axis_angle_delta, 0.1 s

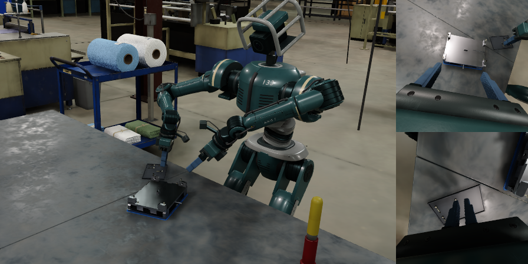R 377 -271 52, 16 -3 -99, 79 60 11, 12. L 518 60 208, 24 -62 -74, -94 -35 0, 90. Base. Camera 1496 991 816, -68 -65 -34, -70 72 3

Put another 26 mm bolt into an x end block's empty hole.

right position: -0.5 -1.1 -1.3; rotation: -0.94 -0.03 0.34 8.6
